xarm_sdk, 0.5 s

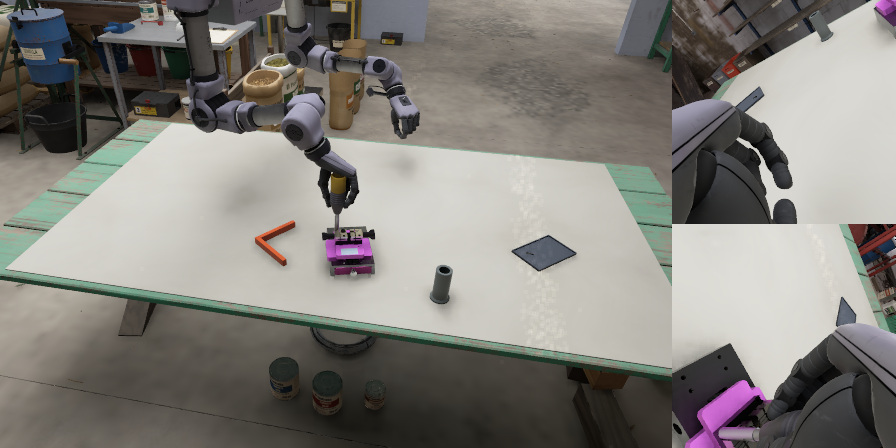R 420 -246 166, 11 -28 -95, 68 72 -14, 17, tips 17 29 124, 21 57 124, 5 65 126, -12 60 122, -30 56 109. L 419 269 123, 13 -11 -98, -76 63 -17, 1, tips 16 -35 108, 22 -58 110, 5 -43 74, -11 -40 66, -27 -38 59. Base. Camera 851 -1183 827, -34 74 -58, 90 43 1
right.set_servo_cartesian([420.2, -245.8, 166.0, -171.8, 15.7, 139.2])
right.set_gripper_position(154)
right.move_thumb(17.4, 28.6, 123.9)
right.move_index(21.3, 56.7, 124.0)
right.move_middle(5.0, 65.2, 126.4)
right.move_ring(-11.9, 59.7, 122.0)
right.move_little(-29.9, 56.0, 109.4)
left.set_servo_cartesian([419.2, 269.1, 123.1, -170.0, 0.1, -129.9])
left.set_gripper_position(5)
left.move_thumb(15.8, -35.1, 108.1)
left.move_index(21.9, -58.1, 109.8)
left.move_middle(5.0, -43.4, 73.9)
left.move_ring(-11.3, -39.9, 65.9)
left.move_little(-27.1, -37.8, 59.3)
base.move(0.0, 0.0, 0.0)

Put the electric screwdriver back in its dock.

right.set_servo_cartesian([420.9, -246.2, 175.6, -171.8, 15.5, 138.8])
right.set_gripper_position(22)
right.move_thumb(16.3, 66.6, 106.9)
right.move_index(20.3, 40.8, 116.9)
right.move_middle(5.0, 46.1, 118.3)
right.move_ring(-10.9, 49.7, 118.3)
right.move_little(-29.8, 56.0, 109.4)
left.set_servo_cartesian([419.7, 268.9, 123.0, -170.0, 0.1, -129.9])
left.set_gripper_position(7)
left.move_thumb(15.8, -35.0, 108.1)
left.move_index(21.8, -58.2, 109.8)
left.move_middle(5.0, -43.4, 73.5)
left.move_ring(-11.4, -39.8, 65.8)
left.move_little(-27.1, -37.8, 59.4)
base.move(0.1, 0.1, 0.0)
